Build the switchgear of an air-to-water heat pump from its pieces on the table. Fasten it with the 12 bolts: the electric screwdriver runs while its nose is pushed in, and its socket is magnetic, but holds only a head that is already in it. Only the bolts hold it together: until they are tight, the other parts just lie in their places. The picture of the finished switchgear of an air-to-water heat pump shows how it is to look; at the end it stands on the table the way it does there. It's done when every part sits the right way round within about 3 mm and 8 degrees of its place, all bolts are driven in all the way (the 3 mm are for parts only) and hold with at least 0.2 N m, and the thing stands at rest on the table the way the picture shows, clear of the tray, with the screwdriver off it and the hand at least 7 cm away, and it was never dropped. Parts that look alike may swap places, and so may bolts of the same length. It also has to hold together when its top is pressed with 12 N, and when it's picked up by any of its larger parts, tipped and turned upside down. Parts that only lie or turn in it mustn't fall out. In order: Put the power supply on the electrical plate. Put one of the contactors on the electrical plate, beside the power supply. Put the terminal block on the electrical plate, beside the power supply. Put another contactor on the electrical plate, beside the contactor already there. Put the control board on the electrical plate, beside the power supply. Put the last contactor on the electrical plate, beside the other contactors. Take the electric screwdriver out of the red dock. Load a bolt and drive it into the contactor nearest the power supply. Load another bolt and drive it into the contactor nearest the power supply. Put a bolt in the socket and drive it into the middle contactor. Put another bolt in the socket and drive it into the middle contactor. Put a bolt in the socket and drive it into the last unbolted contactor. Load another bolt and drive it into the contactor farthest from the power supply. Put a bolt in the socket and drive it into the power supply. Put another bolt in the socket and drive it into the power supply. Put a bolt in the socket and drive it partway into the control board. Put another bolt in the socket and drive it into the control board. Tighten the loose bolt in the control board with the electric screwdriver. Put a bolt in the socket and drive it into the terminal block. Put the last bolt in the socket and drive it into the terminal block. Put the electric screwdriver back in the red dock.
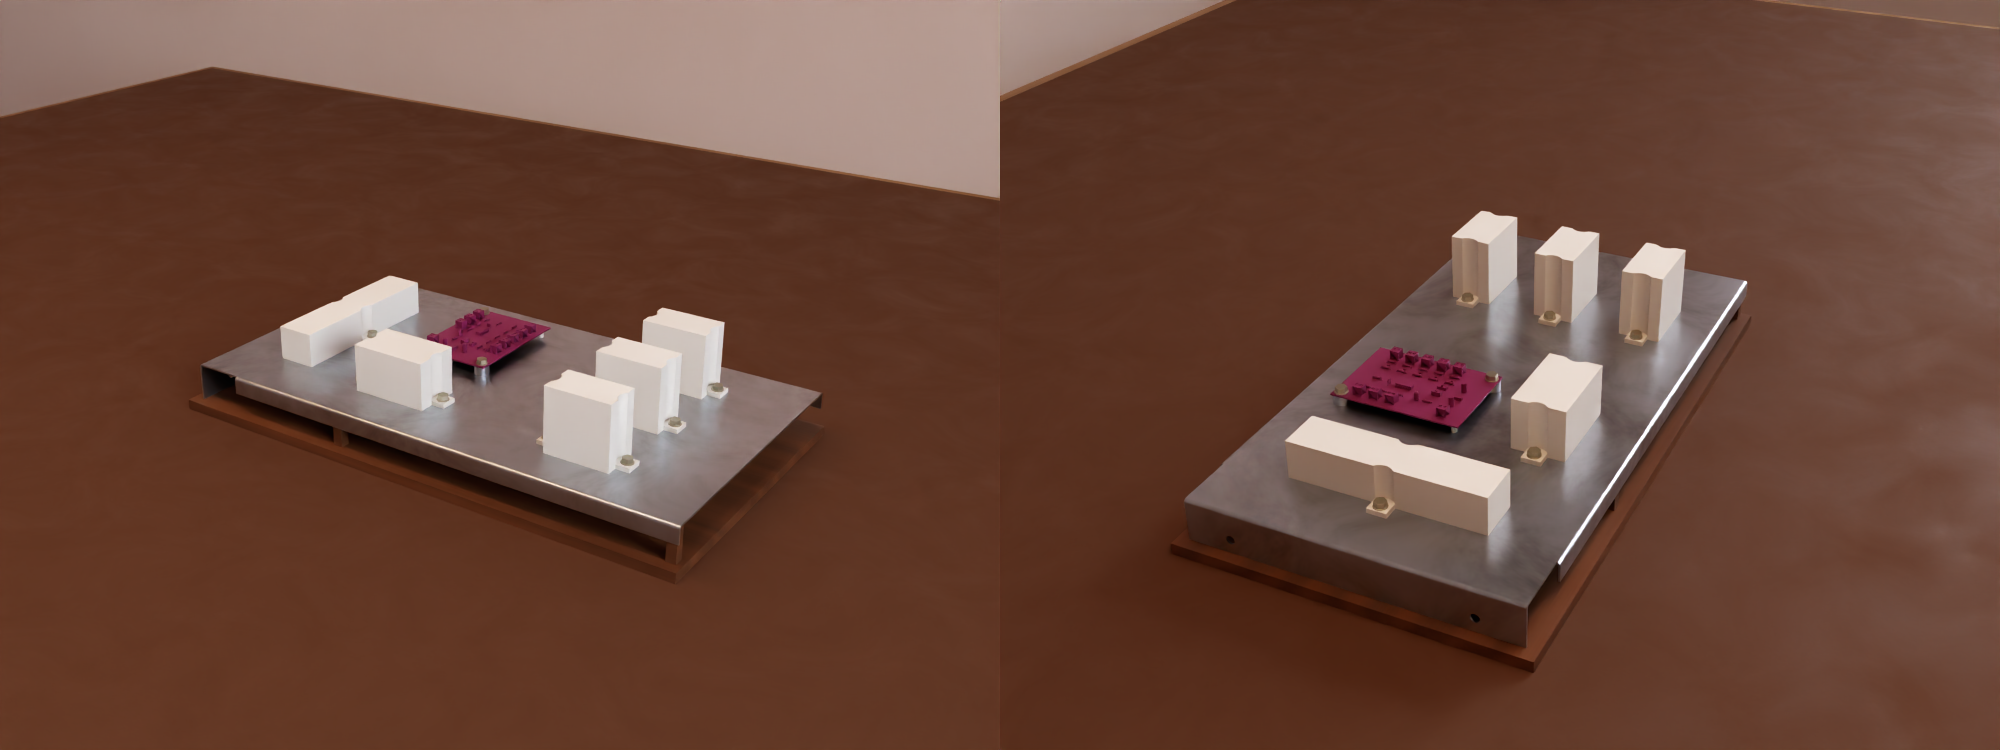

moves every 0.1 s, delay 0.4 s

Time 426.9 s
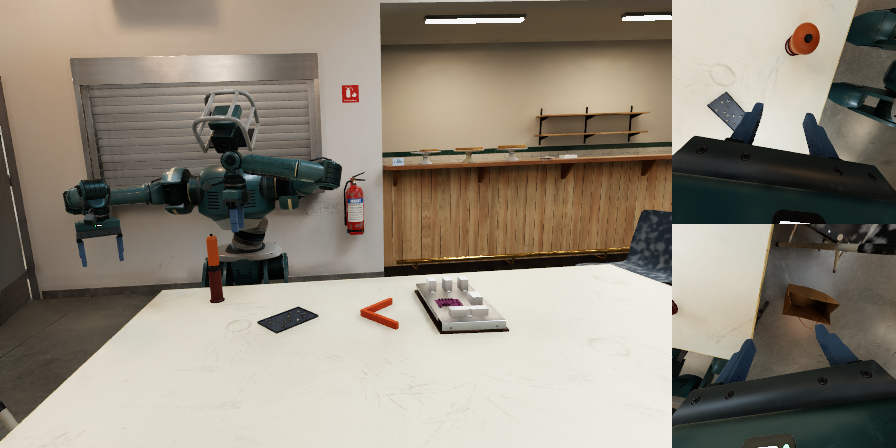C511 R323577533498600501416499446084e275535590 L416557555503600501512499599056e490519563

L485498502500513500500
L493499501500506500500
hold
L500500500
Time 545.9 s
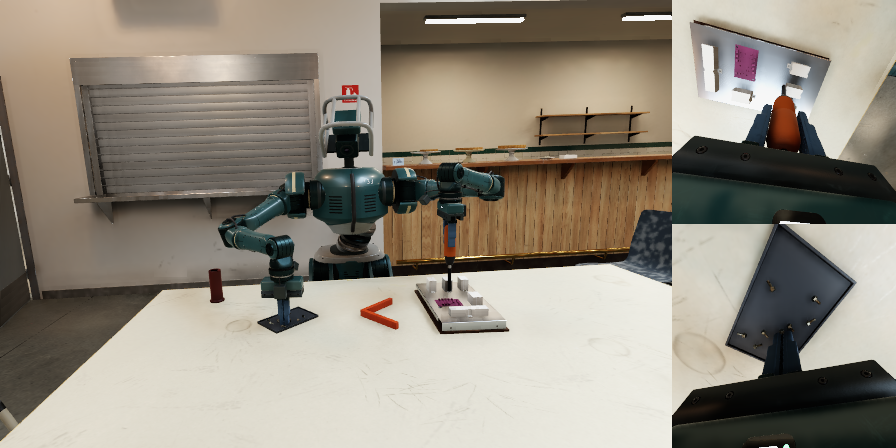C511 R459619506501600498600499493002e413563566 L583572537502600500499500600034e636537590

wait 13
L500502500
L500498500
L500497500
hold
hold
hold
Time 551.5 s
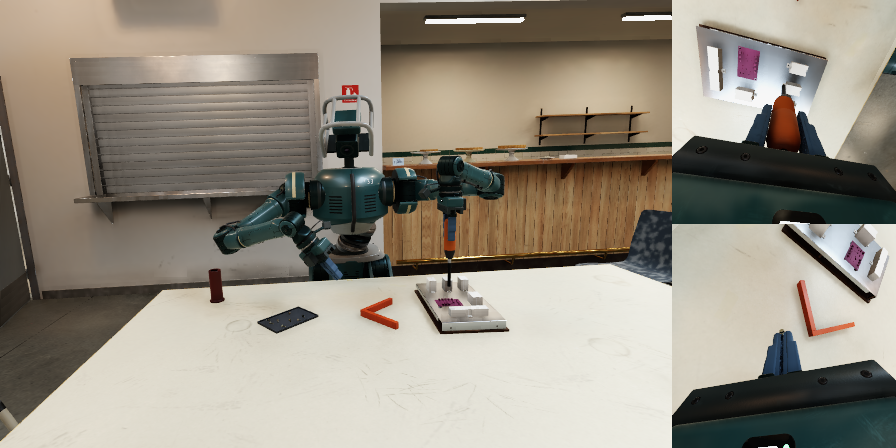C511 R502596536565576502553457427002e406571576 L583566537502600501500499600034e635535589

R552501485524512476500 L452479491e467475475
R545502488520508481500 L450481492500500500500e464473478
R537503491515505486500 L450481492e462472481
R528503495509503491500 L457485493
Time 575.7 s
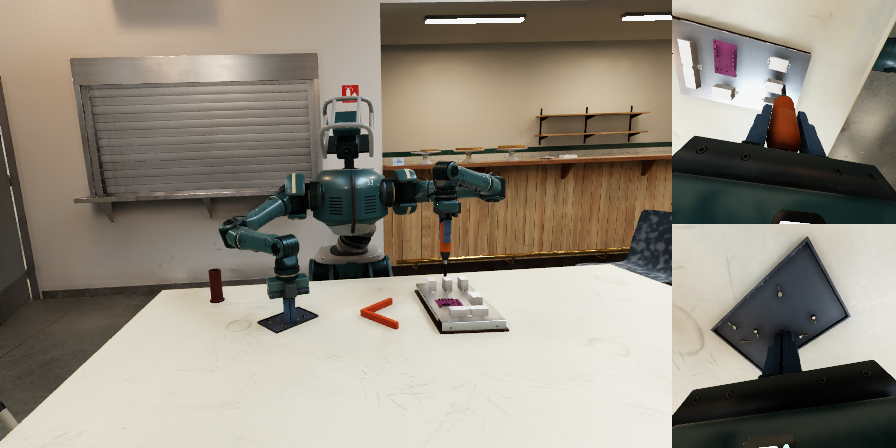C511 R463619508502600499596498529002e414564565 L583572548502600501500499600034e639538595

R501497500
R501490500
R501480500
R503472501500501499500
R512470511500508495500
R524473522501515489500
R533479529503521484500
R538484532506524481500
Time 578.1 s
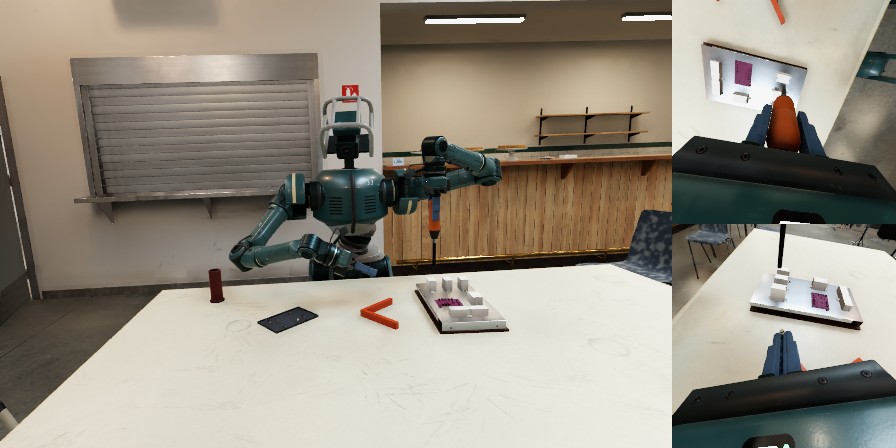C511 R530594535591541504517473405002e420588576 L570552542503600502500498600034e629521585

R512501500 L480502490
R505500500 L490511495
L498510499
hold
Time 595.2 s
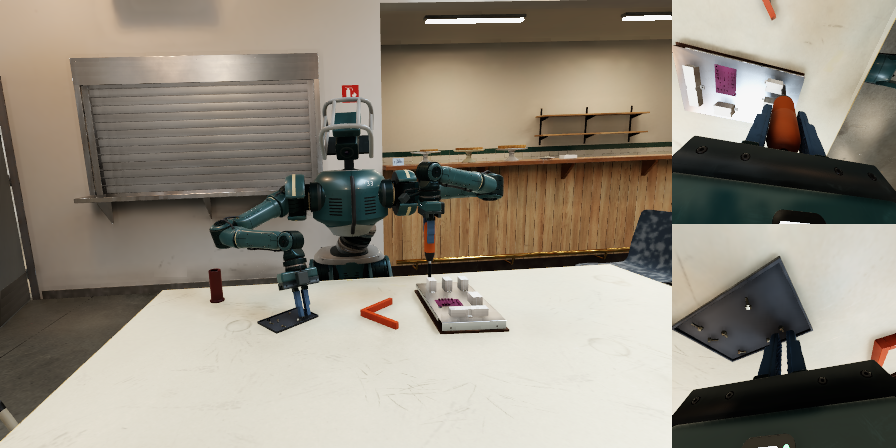C511 R473617513518593469589499546009e404566574 L570572548503600501500499600034e633536587

R501501500
R500501502503500502500
R499502504508500504500
R498503504514500507500
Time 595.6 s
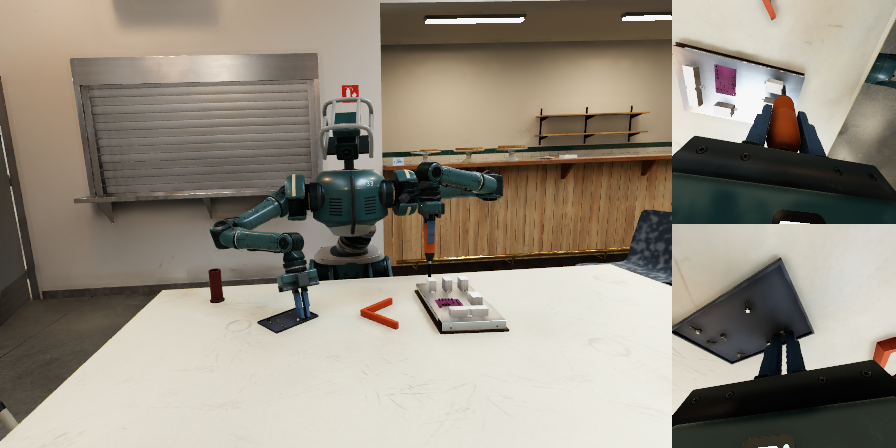C511 R473618513518593468589499547004e404566575 L570572548503600501500499600034e634536587

R498503503518500509500
R499504502517500509500
R499504501513500507500
R499504501509500504500
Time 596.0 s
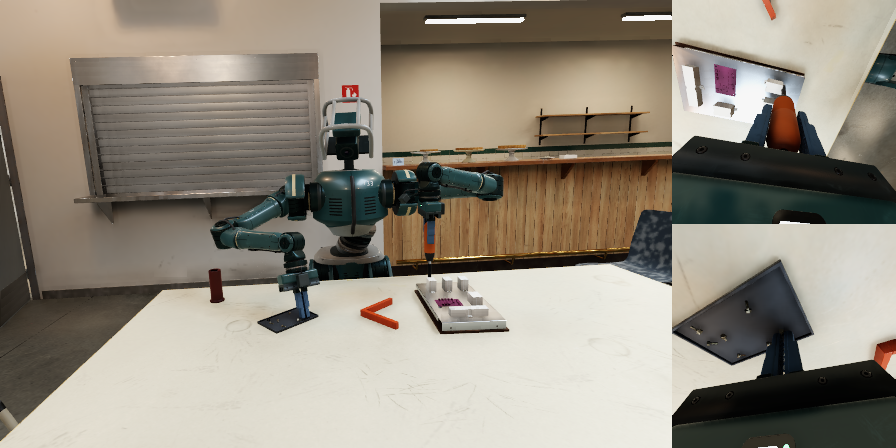C511 R473618513516595473588499547004e405566573 L570572548503600501500499600034e634536587

R499504500504500502495
hold
hold
hold
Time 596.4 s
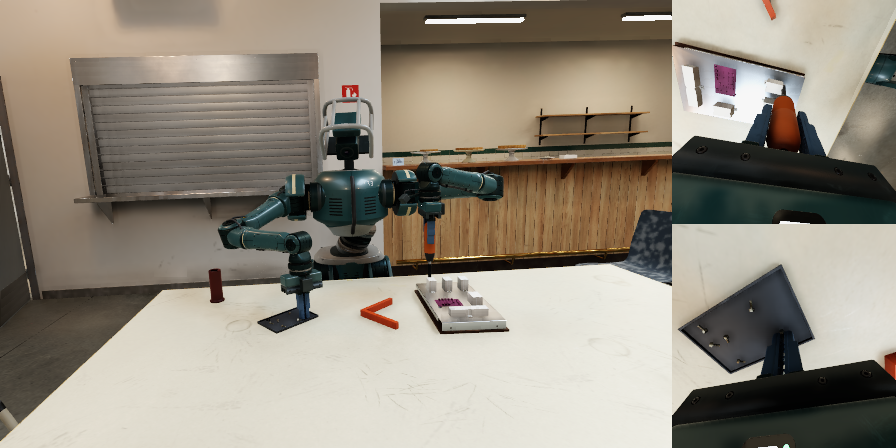C511 R472619515504600495589499546004e414564565 L570572548502600501500499600034e634536587

hold
hold
hold
hold
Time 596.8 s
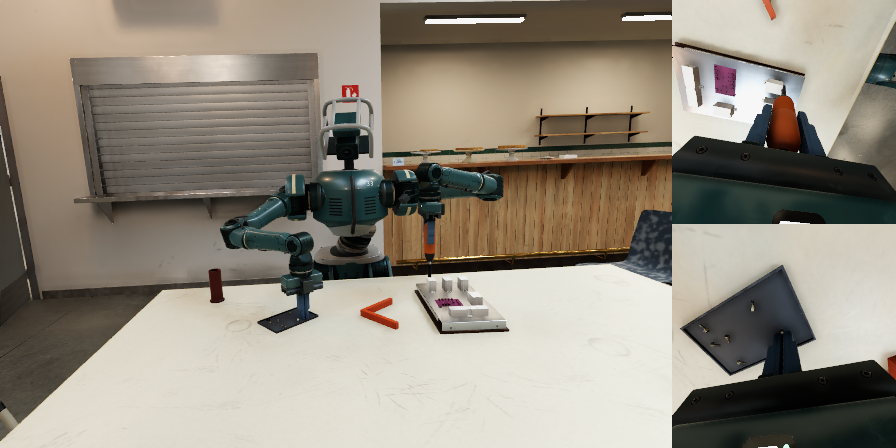C511 R472619515502600498589499546002e415564564 L570572548503600501500499600034e634536587

hold
hold
hold
hold
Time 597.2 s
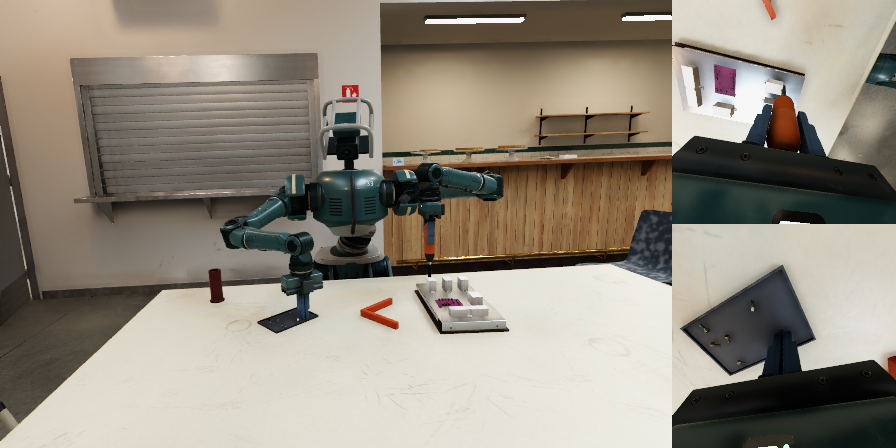C511 R472619515502600498589499546002e415564564 L570572548503600501500499600034e634536587

hold
hold
hold
hold
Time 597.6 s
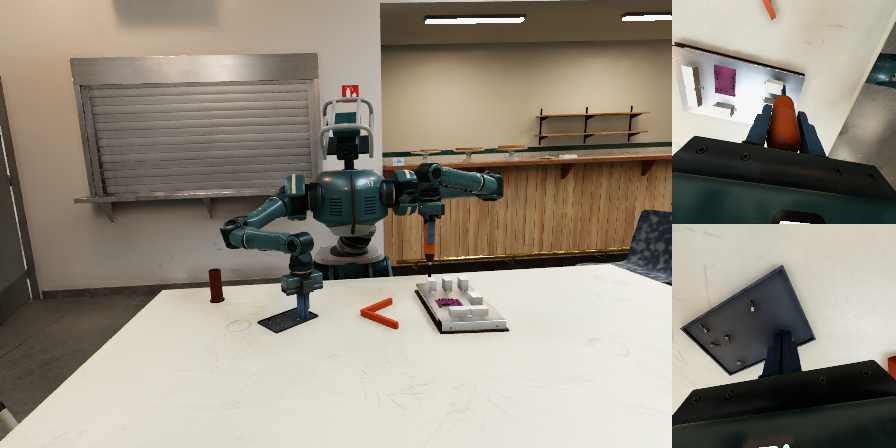C511 R472619515502600498589499546002e415564564 L570573548502600501500499600034e634536587

hold
hold
hold
hold
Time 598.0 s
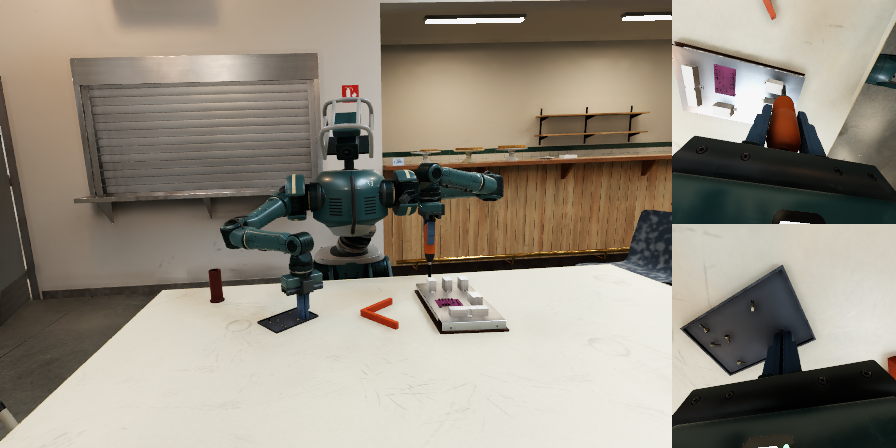C511 R472619515502600498589499546002e415564564 L570573548502600501500499600034e634536587

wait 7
L500502500
L500498499
L500497499
hold
hold
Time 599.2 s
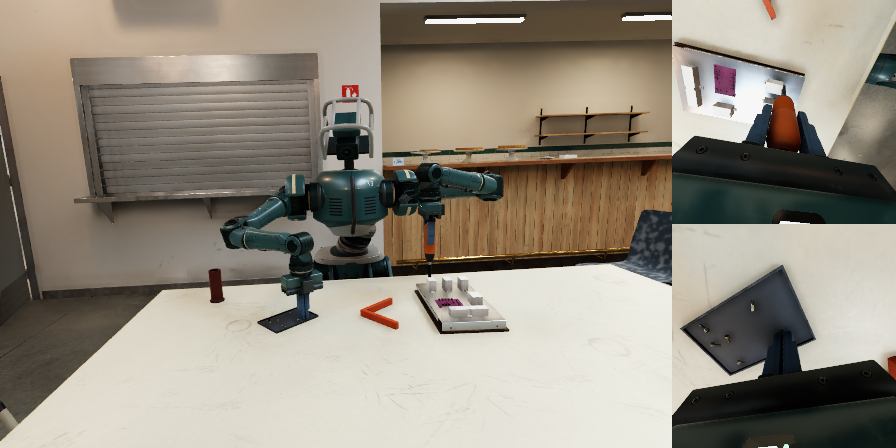C511 R472619515502600498589499546002e415564564 L570573548502600501500499600034e634536587

hold
hold
hold
hold
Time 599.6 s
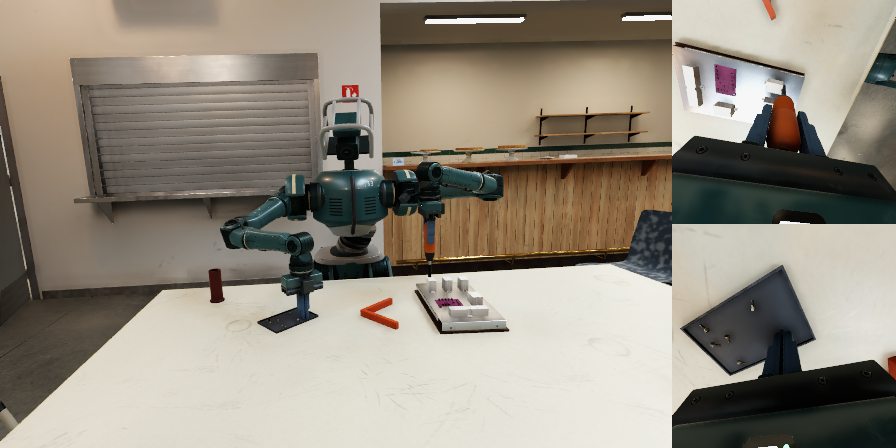C511 R472619515502600499589499546002e415564564 L570572548503600501500499600034e633536586

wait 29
R500500500
R500494500
R501484500
R501472499500501499500
R508469505500507495500
R518470514501516489500
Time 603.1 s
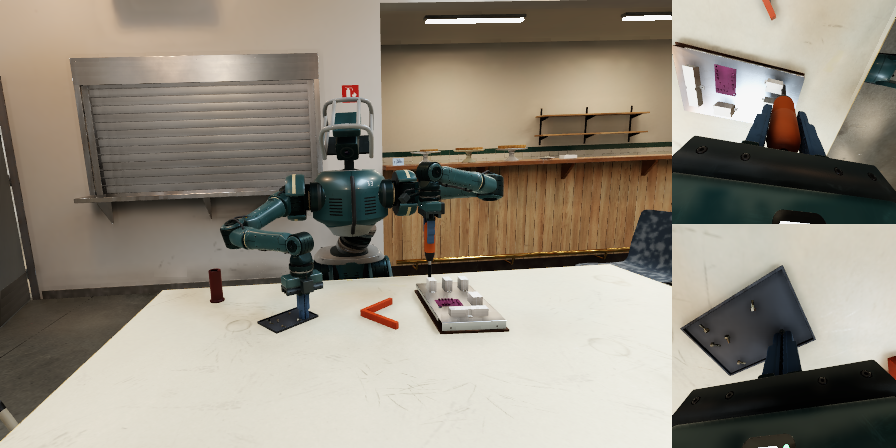C511 R472619515502600499589499546002e415564564 L570572548503600501500499600034e633536586

R528476523503523484500
R534484528506526481500
R535490530508526481500
R535491530509526481500
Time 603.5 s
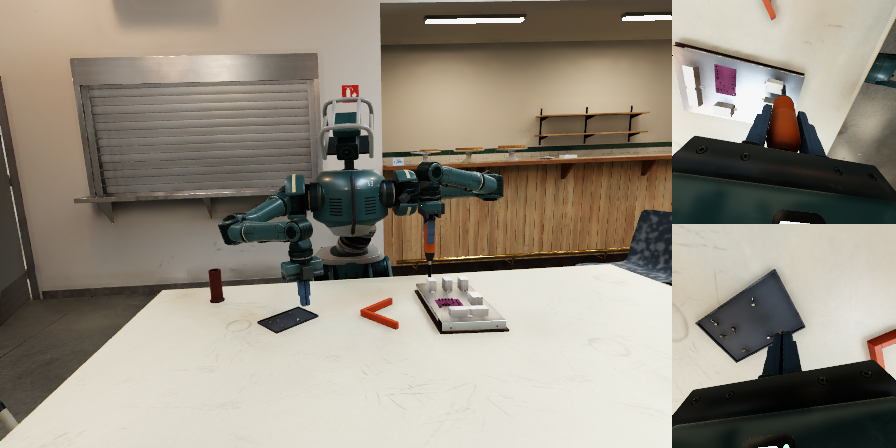C511 R474608516507600498591494540002e414561564 L570572548503600502500498600034e633536586

R535490527511527481500
R535490523513526480500
R535491519515524480500 L500498500
R536492516517523481500 L500495500
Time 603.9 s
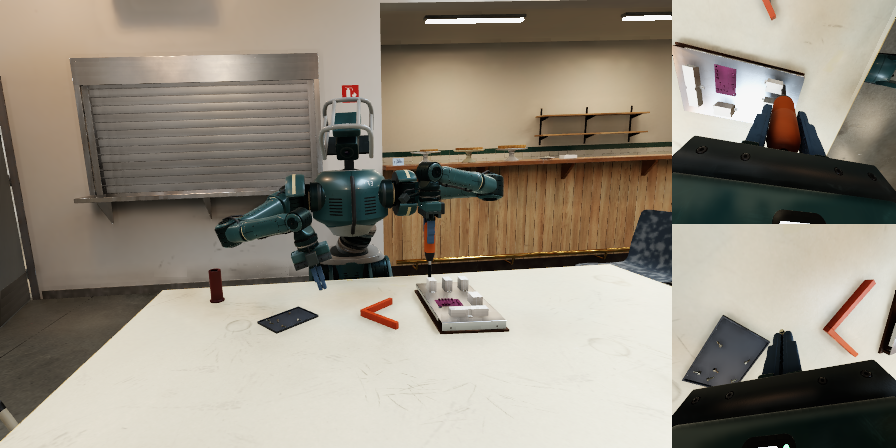C511 R488601528532595500595468502002e411564567 L570572548503600501500499600034e633536586

R538493510520524480500 L500489501
R542494505523525477500 L500482502
R545496498528525475500 L498474501e497484499
R547497490533523474500 L496465498e494473499
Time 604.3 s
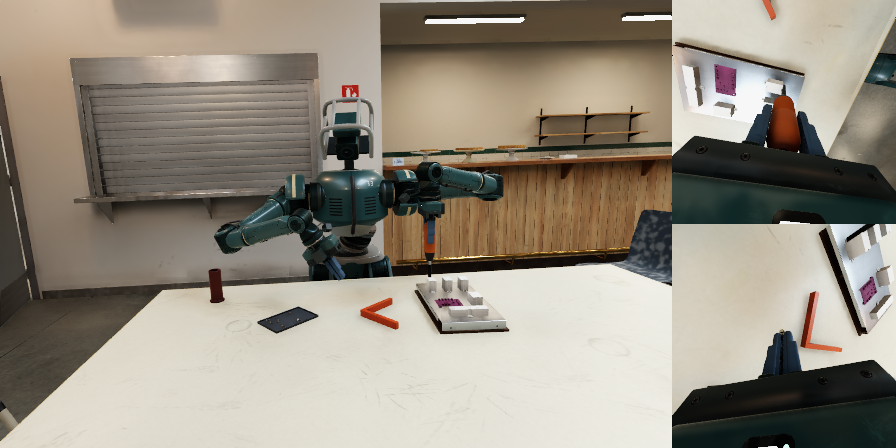C511 R503597538557582501576447461002e408570572 L570572548503600501500499600034e633536586

R547498484535520474500 L486463490e485466491
R545499481535517475500 L472468480e473464482
R541501483531513479500 L462472472e463466476
R534502487524508484500 L460475469e459472475
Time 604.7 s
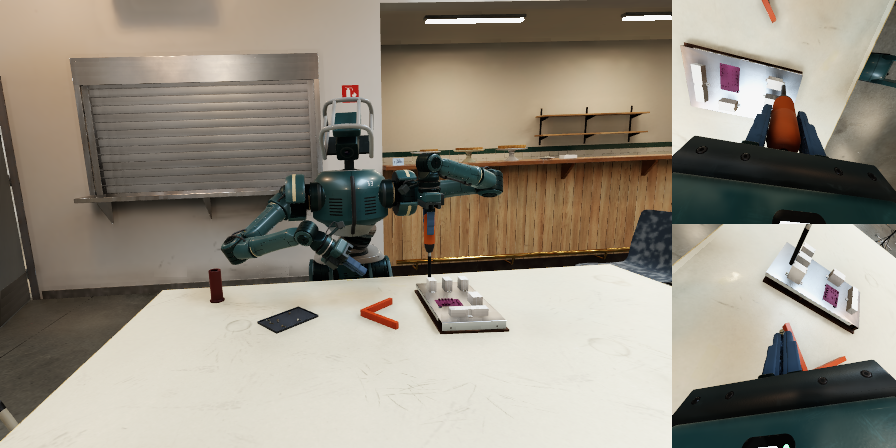C511 R522594539581558503537452420002e413580574 L570563549503600501500499600034e633533586

R528502493515504490500 L462478472e460474480
R523503497508502495500 L467485476
R515503499503501498500 L478497483
L489509491
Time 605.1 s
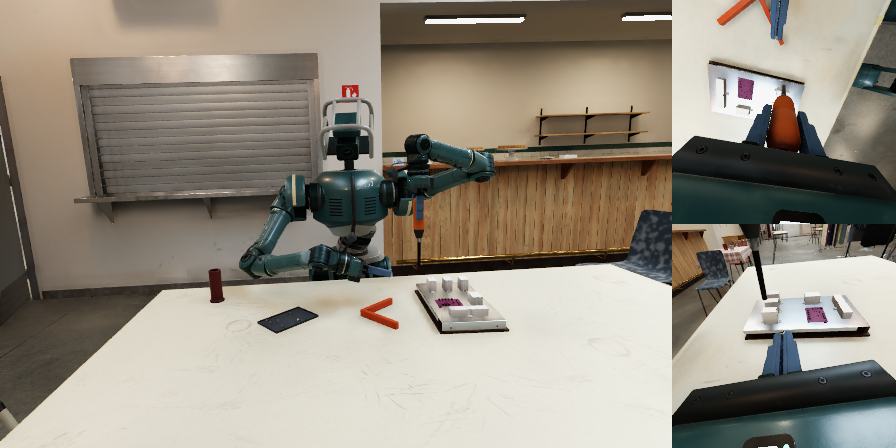C511 R540594532596527504507490401002e427593575 L558550540503600502500498600034e622518579

R501501500 L497511497e500502499
hold
R500500501
hold
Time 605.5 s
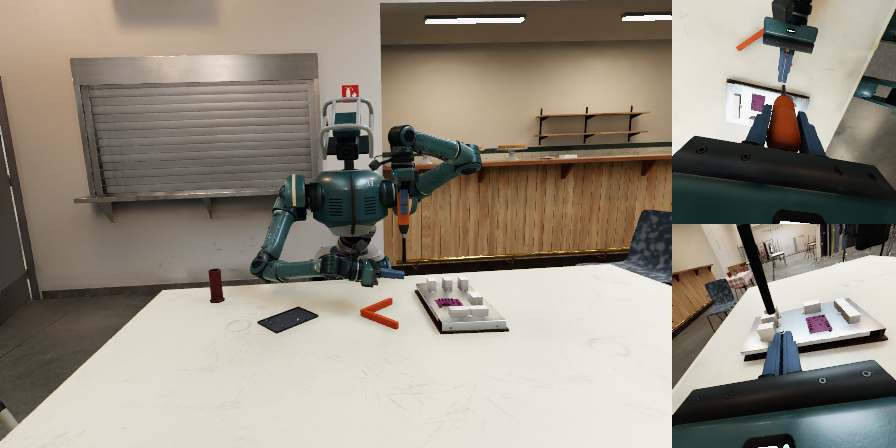C511 R548595530598519504504501400002e436597575 L546546530503600501500499600034e607511572

L500500500
hold
hold
hold
hold
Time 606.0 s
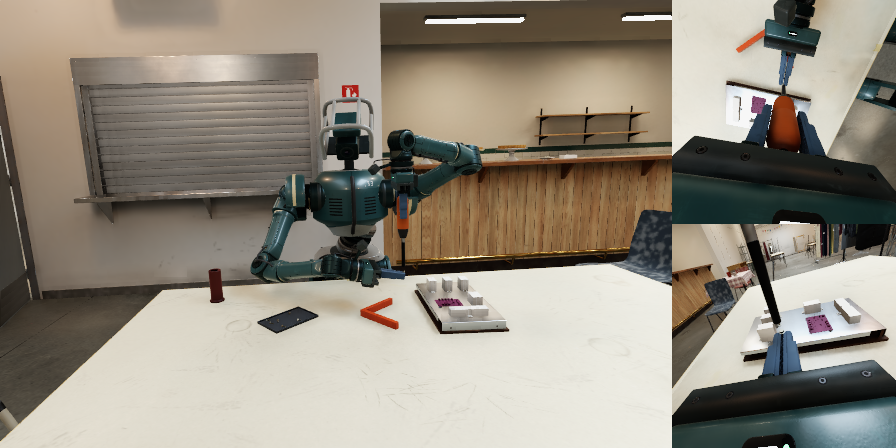C511 R548595531598519504504500400002e436597575 L546548530503600501500499600034e607511571

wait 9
L500501500
L500505499
L500508499
L500507499
L500506500
L500506500
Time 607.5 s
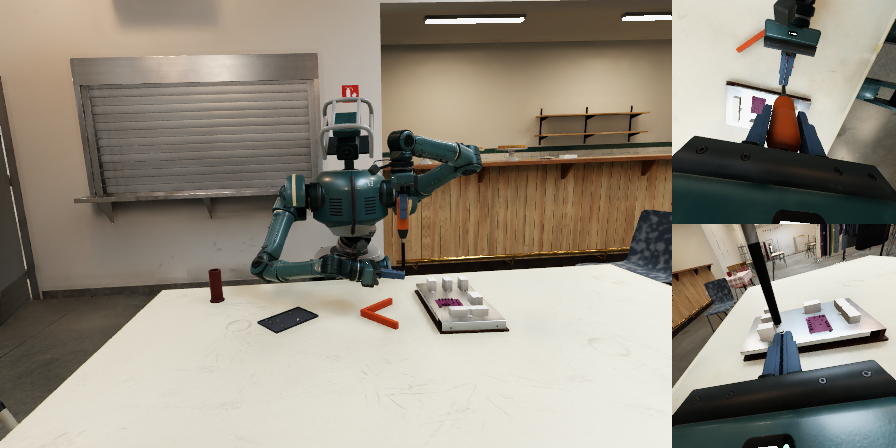C511 R548595531598519504504500400002e436597575 L546549530503600501500499600034e607512571

L500507500
L501508500
L500507500
R500495500 L500506500
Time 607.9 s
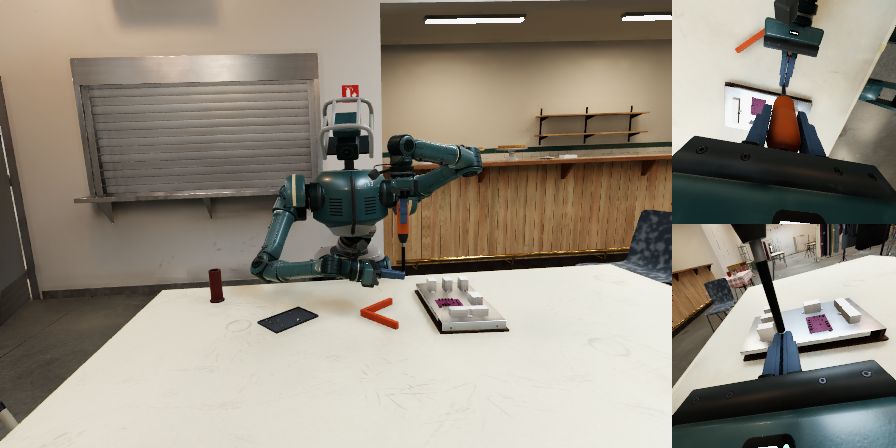C511 R548595531598520504504500400002e436597575 L546552530503600501500499600034e608513571

hold
L500503500
L501503500
L500503501
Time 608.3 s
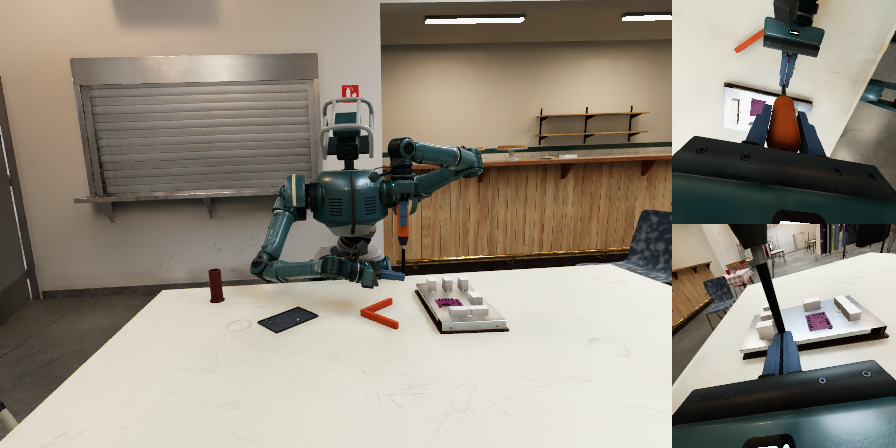C511 R548596531598520504504500400002e436597575 L546554530503600501500499600034e608514570

L499502501
L499498501
L499497500500501501500
hold
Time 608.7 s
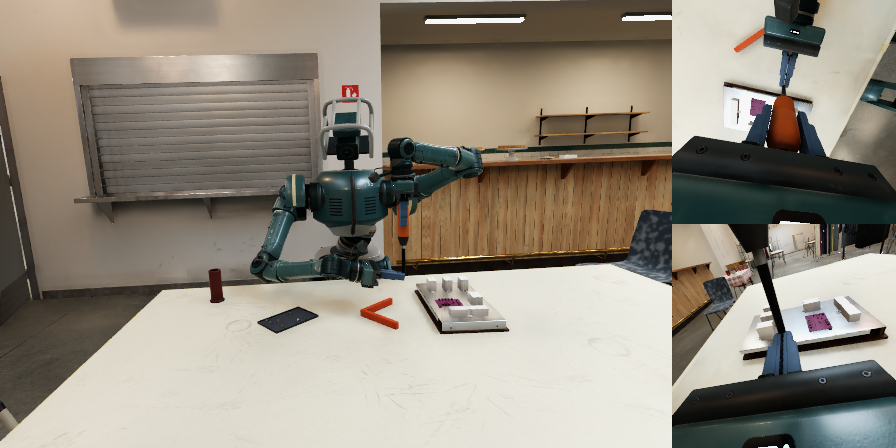C511 R548595531598520504503500400002e436597575 L546554529503600501500499600034e608514570

L499501500
hold
hold
hold
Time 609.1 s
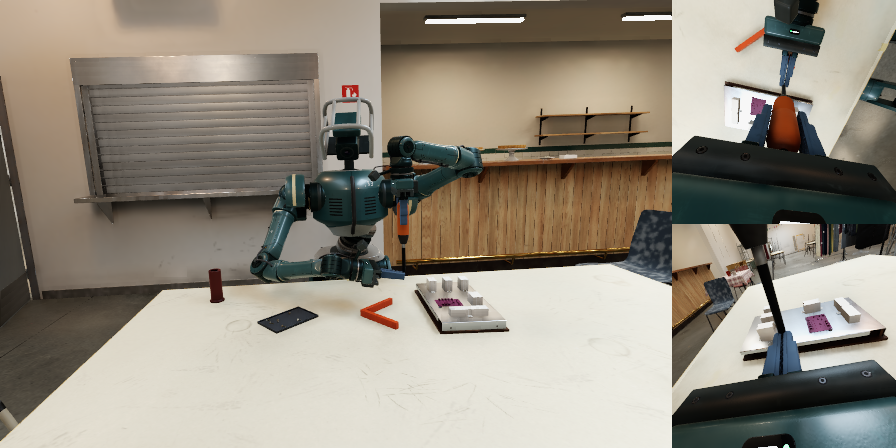C511 R548595531598520504504500400002e436597575 L546552530503600501500499600034e608513571

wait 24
R500499500500500499514
R500499500500500499508
hold
hold
hold
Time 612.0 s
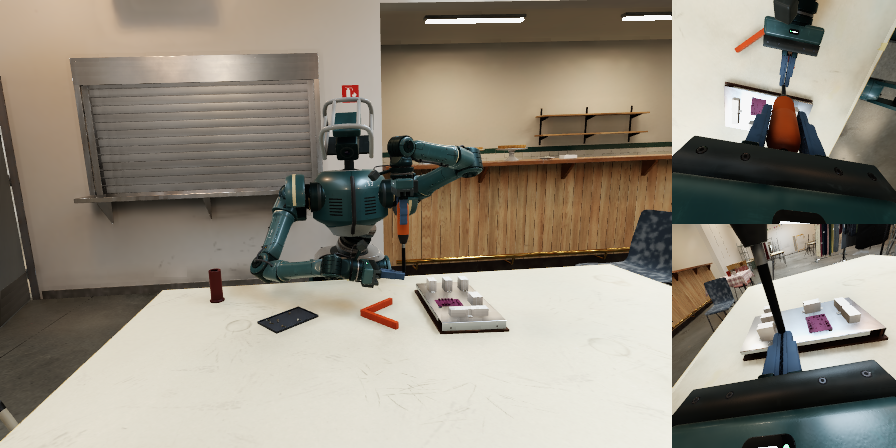C511 R548595531598520504504500400002e436597575 L546552530503600501501499600034e608513570

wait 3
L500497501
L500491501
R497500500 L505487501
R488500500 L517488503
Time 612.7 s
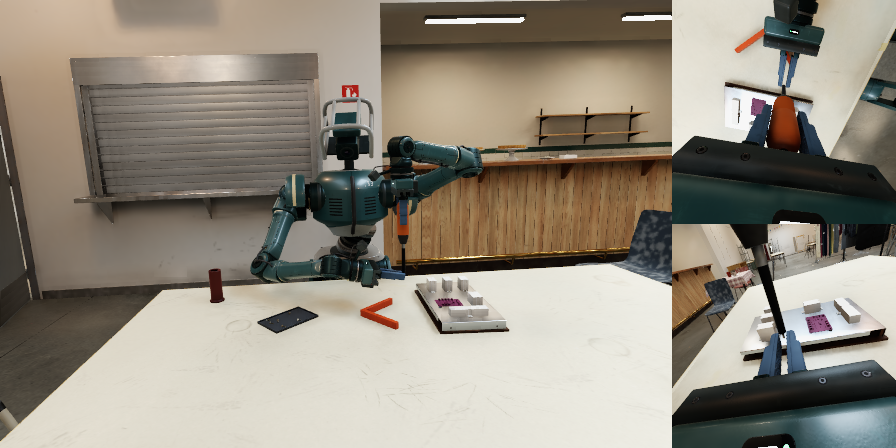C511 R548595531598519504504500400010e436597575 L546553530503600501501499600034e608514570

R479500500503501501500 L531493506
R474500498510502503500 L542497509
R469503495519504505500 L546501509e534507524
R464505492529507508500 L540506508
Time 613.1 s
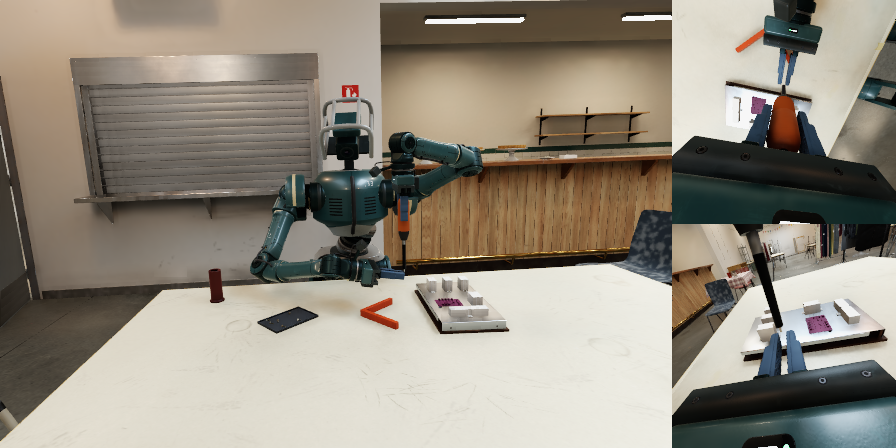C511 R547594531598519504504500400010e436597575 L547549530503600501501499600034e608513571

R459507490538511510500 L529513506
R456507488543514511500 L516522505
R454508487546516511500 L507527504
R454507487546517511500 L502528503
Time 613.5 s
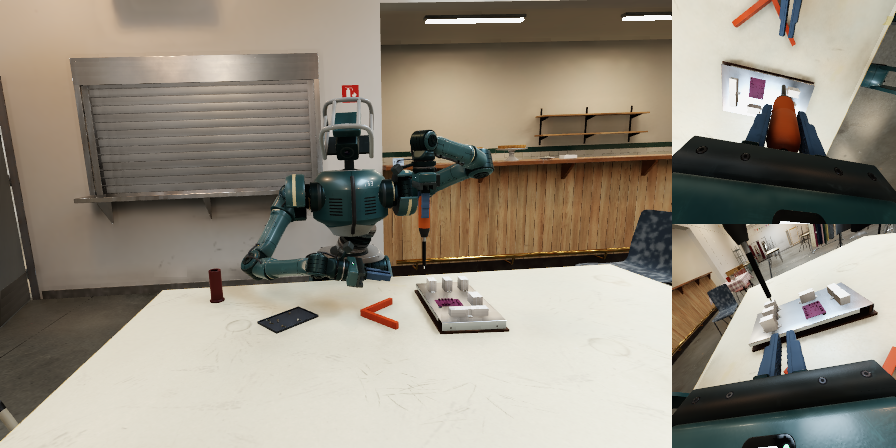C511 R535595529597524503499520402010e428595577 L564549534502600501501499600034e620515579

R453506488545520511500 L501527502
R454507489544522511500 L500523502
R454507489544523511500 L500517502
R454507489543525511500 L499507501
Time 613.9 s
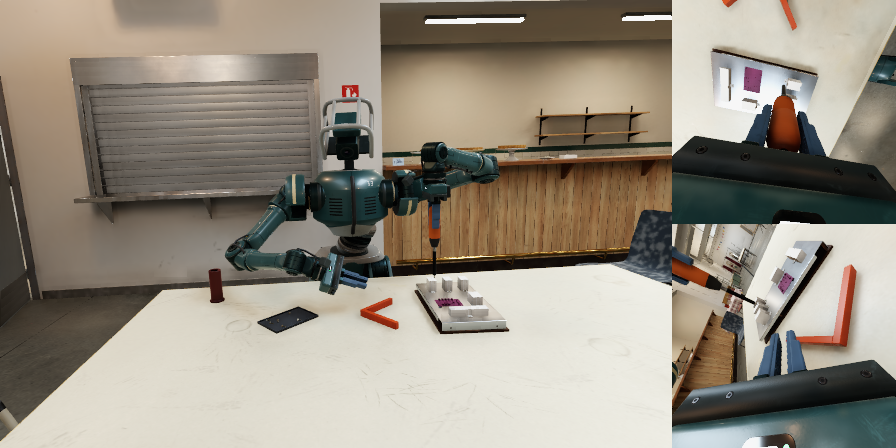C511 R517598524593538503473571435010e415586577 L570559536503600501501499600034e627520584

R454507489541526511500 L500501501
R454506489539528510500
R453506488539530510500
R453506487538531510500
